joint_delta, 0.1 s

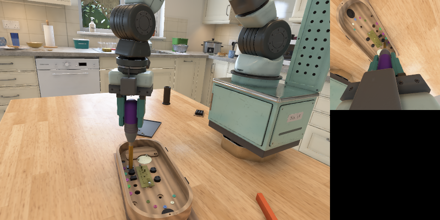R joints 10 37 14 113 -17 32 -42, 446 -20 168, 0 -1 -100, 85 -52 0, 34. Camera 606 414 370, -47 -81 -35, -87 48 7

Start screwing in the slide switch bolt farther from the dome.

R501505501499501499498466
